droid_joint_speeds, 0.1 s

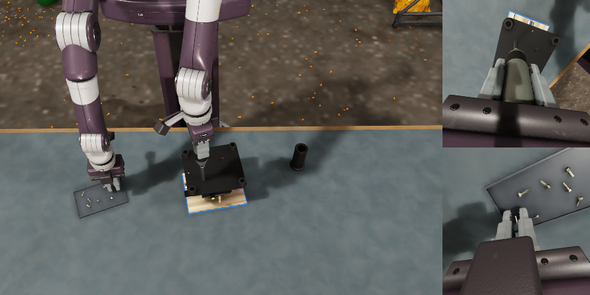R joints 2 79 22 60 0 19 -10, 488 -202 29, 0 0 -100, 14 -99 0, 12. L joints -15 58 -4 86 -1 40 123, 528 71 269, -1 2 -100, -95 -30 1, 36. Torso joints 869. Base. Camera 1145 117 1101, -59 1 -81, 2 100 -1

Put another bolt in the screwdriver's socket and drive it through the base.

[0.00, 0.00, 0.00, 0.00, 0.00, 0.00, 0.00, 0.87, 0.01, 0.00, 0.02, 0.02, 0.00, -0.04, -0.01, 0.72, 0.000, 0.000, 0.000, 0.00]
